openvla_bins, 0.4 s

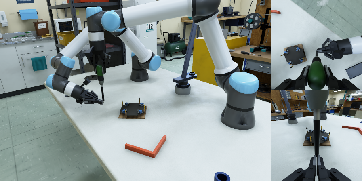R -203 60 1106, 92 40 6, -10 38 -92, 2. L -186 -110 1032, 3 92 39, -93 -11 35, 36. Camera 1295, -5 -92 -38

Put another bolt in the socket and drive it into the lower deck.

128 128 128 128 128 128 0 128 128 128 131 193 156 79
